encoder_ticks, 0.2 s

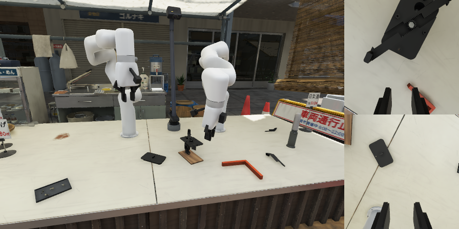R joints 53 -35 -35 123 -19 86 -6, 400 -300 340, 0 0 -100, 50 -87 0, 33. L joints 66 29 -46 94 24 78 -122, 516 67 178, -20 2 -98, -69 70 16, 28. Camera 1206 -245 491, -94 18 -29, 18 98 2
2653,1654,1652,3449,1833,3032,1985,33,2794,2381,1519,3120,2323,2937,662,28

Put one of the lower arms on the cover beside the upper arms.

2653,1654,1652,3450,1833,3032,1985,33,2816,2367,1468,3155,2285,2943,817,27
